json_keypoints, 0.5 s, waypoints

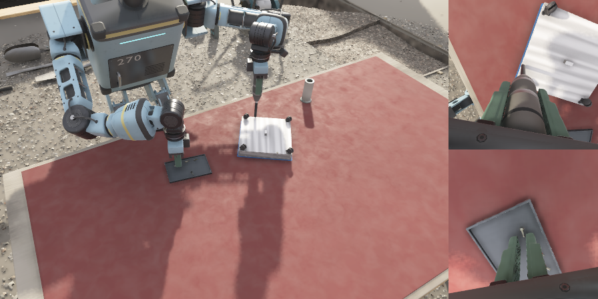R 543 -45 27, 1 0 -100, -93 38 -1, 10. L 462 318 168, 0 1 -100, 89 -46 0, 36. Base. Camera 1362 -310 909, -63 34 -70, 47 88 1
{"right": {"points": [542.0, -44.4, 147.3, 556.5, -50.3, 27.4, 528.7, -38.9, 27.2]}, "left": {"points": [461.6, 317.1, 287.7, 486.9, 304.6, 167.7, 436.9, 330.9, 167.7]}, "base": [0.0, 0.0, 0.000]}

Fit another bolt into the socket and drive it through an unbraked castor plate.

{"right": {"points": [542.4, -44.2, 147.0, 556.9, -50.1, 27.1, 529.1, -38.7, 26.9]}, "left": {"points": [461.7, 317.1, 282.7, 471.1, 312.9, 162.7, 452.8, 322.6, 162.7]}, "base": [0.2, 0.1, 0.000]}
